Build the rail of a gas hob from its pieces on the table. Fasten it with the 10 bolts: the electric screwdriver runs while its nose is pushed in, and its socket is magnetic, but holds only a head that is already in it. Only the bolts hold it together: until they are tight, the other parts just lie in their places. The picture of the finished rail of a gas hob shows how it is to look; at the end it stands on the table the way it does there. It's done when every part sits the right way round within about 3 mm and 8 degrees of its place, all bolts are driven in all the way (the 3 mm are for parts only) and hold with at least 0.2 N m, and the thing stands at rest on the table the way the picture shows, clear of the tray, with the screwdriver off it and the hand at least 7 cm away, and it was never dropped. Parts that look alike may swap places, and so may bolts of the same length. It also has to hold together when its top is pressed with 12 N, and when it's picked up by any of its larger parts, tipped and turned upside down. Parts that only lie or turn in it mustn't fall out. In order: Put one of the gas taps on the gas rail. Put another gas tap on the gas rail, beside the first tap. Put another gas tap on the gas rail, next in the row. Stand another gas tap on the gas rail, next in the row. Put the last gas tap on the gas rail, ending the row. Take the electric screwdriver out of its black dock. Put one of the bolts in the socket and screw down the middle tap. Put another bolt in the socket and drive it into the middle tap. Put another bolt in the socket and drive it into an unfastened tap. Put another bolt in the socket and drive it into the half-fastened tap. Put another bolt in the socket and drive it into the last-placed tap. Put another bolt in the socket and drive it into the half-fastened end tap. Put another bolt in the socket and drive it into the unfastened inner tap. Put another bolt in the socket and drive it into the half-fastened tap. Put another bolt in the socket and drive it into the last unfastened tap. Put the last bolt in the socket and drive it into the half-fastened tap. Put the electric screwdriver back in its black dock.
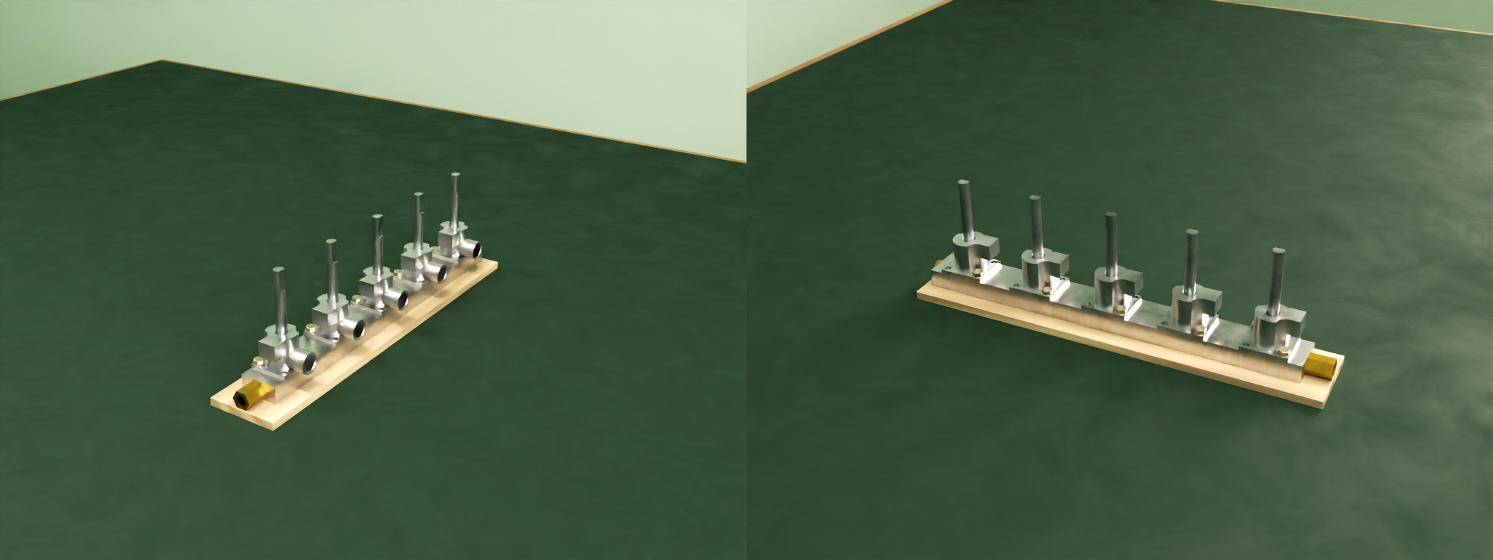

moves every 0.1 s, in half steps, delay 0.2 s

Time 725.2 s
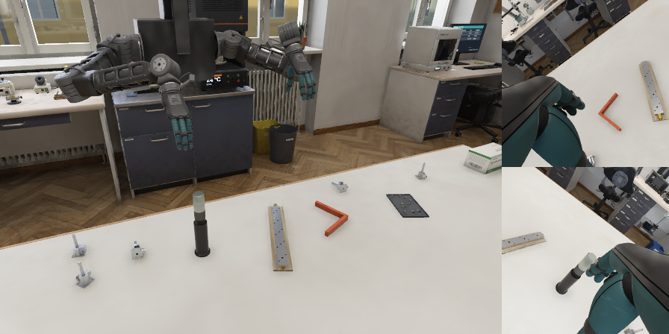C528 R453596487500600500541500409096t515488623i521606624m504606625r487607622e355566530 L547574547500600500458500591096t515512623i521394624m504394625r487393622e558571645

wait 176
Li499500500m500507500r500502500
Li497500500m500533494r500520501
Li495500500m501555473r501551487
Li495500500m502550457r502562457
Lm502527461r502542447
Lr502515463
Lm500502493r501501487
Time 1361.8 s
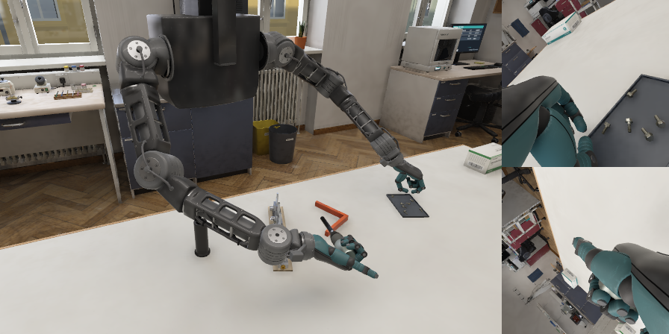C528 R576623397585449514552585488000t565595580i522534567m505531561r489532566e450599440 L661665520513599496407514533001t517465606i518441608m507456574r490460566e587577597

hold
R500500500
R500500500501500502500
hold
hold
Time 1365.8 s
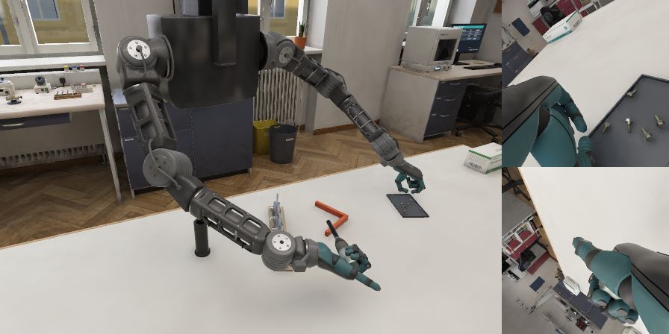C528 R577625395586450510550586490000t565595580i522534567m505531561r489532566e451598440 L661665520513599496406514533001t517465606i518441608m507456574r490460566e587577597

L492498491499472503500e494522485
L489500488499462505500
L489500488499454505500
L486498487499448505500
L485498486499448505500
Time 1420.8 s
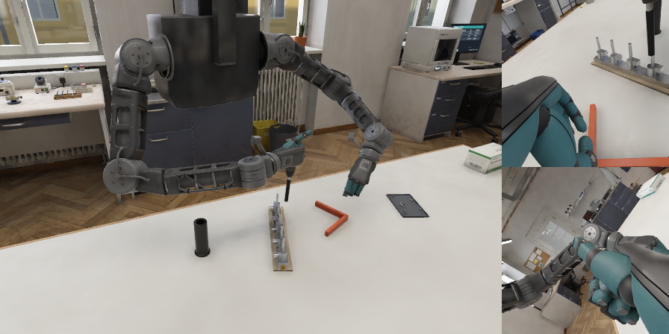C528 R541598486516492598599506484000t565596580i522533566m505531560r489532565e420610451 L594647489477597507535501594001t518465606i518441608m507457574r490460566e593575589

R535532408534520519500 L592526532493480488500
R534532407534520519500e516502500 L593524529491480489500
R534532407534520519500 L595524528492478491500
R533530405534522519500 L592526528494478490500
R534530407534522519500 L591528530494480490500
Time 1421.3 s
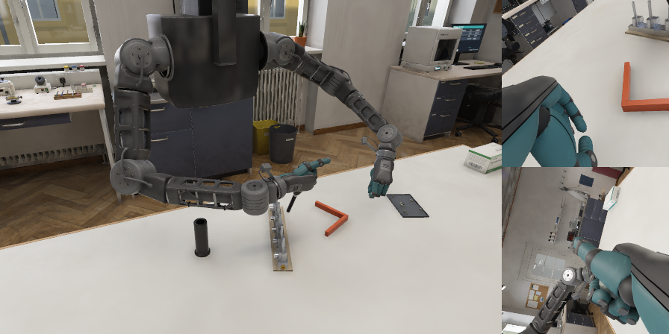C528 R550605463535468588592528474000t565596580i522533566m505531560r489532565e425611453 L617653496485599497519505598001t518465606i518441608m507457574r490460566e591575593

R531530410534520522500 L592528532494480490500
R532528415535520521500e521490484 L595526533494480490500
R532526412534522519500 L590524529494480490500
R536522410534520519500 L583522524494480490500
R540522410535520521500 L565518516495486491500
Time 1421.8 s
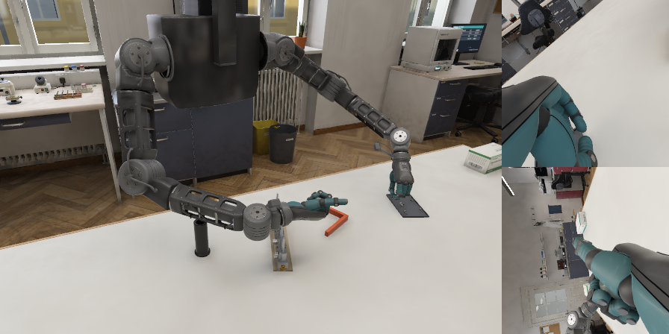C528 R560613435559449563578555471000t565596580i522533566m505531560r489532565e431610450 L645661505496599489498511599001t518465606i518441608m507457574r490460566e589582589

R541526411534522522500 L545512511497490495500
R540530412534522522500 L524508505
R536532414535520521500 L508504502501498497500
R534530418534520519500
R529524423532520519500e539466471
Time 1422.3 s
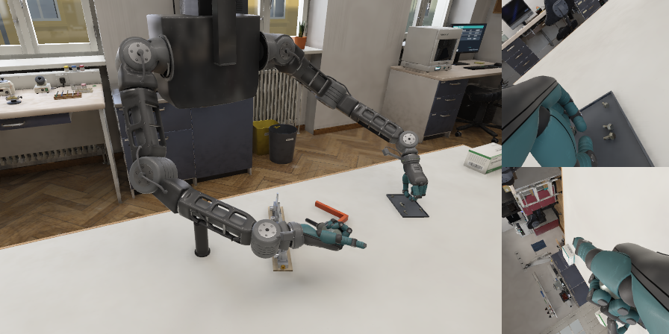C528 R570619412576446536563574478000t565596580i522533566m505531560r489532565e443605445 L656664507501599486491514599001t518465606i518441608m507457574r490460566e588585584

R524516438525516516500
R517510453516510512500
R509506476509504508500
R503502494505502504500
hold
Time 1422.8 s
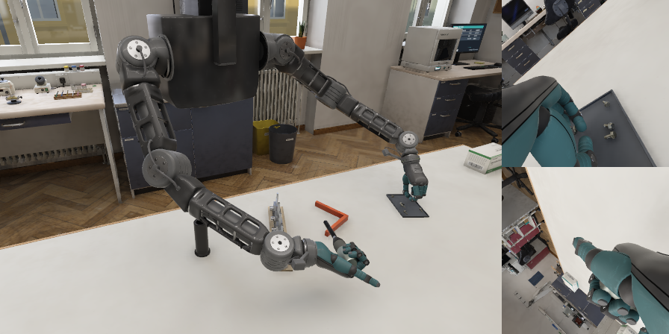C528 R577625395586450513551585489000t565596580i522533566m505531560r489532565e452598440 L656664507502599486491514599001t518465606i518441608m507457574r490460566e588585584

hold
R502498499501500502500
hold
hold
hold
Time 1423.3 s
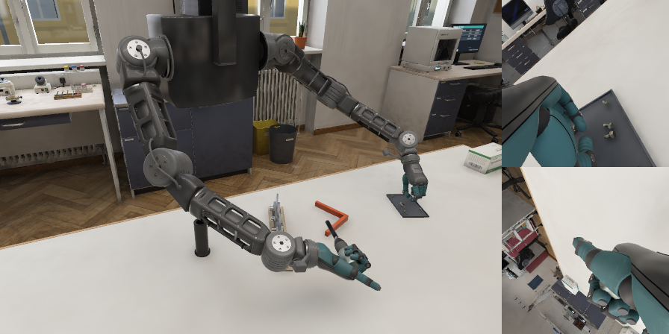C528 R577625395586451512550586490000t565596580i522533566m505531560r489532565e452598440 L656664507502599486491514599001t518465606i518441608m507457574r490460566e588585584

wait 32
L500500500t500502501i500498500
L497502499503494501500
L492504498505486501500t500502500e503486517
L484510500505478501500
L478514499505472501500
L478516499505474501500
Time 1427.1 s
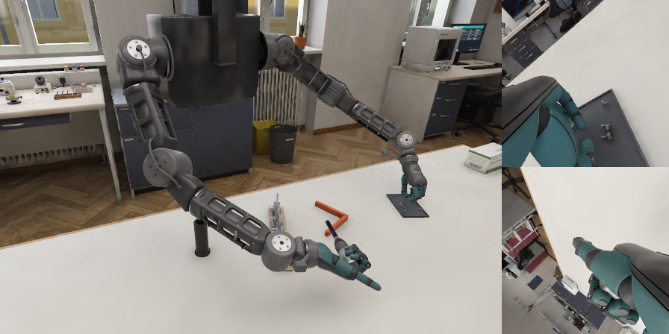C528 R577625395586451512550586490000t565596580i522533566m505531560r489532565e452598440 L654665507502599490481510598004t518467606i518439608m507457574r490460566e589583587

L482516497505482501500
L490520499503490501500
L499520498
L501518502
L502510499
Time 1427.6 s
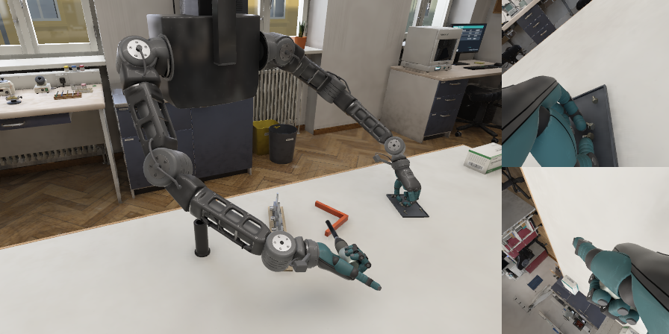C528 R577625395586451512550586490000t565596580i522533566m505531560r489532565e452598440 L651670507502600494467507594004t518467606i518439608m507457574r490460566e588581590

hold
L498508501i500501500
Lt499496501i500504500
hold
Li501504501
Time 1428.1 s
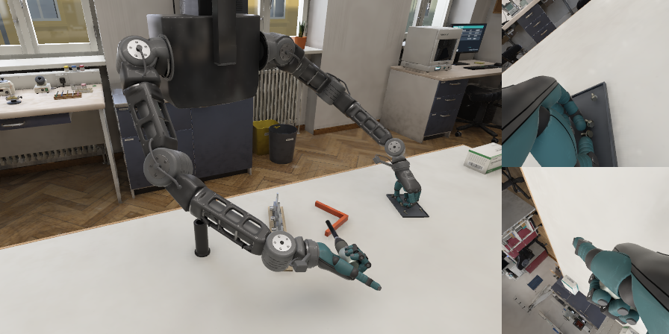C528 R577625395586451512550586490000t565596580i522533566m505531560r489532565e452598440 L651671507502600493467507594002t518466605i518441607m507457574r490460566e588582589

Li500504501
Li500504501
Lt500499501i500504500
Lt500498501
Lt501499499i501502499
